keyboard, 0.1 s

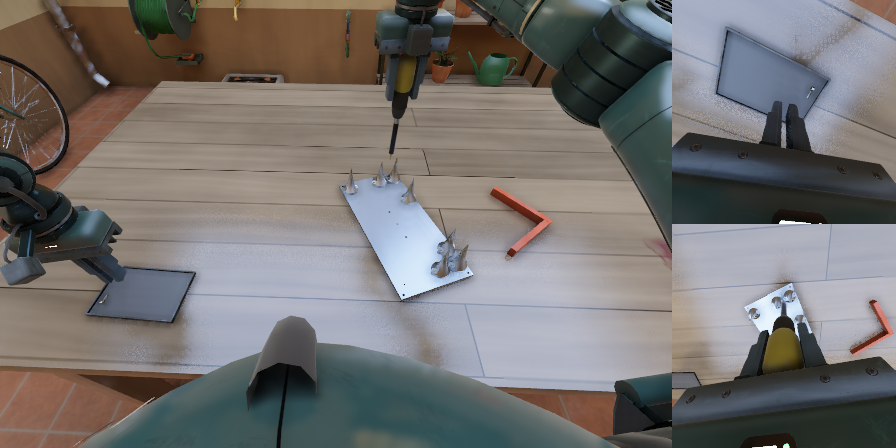R 121 245 540, 0 100 2, 99 0 13, 35. L -365 413 256, 8 100 0, -99 8 -11, 7. Base. Camera 467, 0 75 66, 100 0 0

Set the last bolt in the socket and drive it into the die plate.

R> f10 x34 L> a7 f6 s1 e3 j1
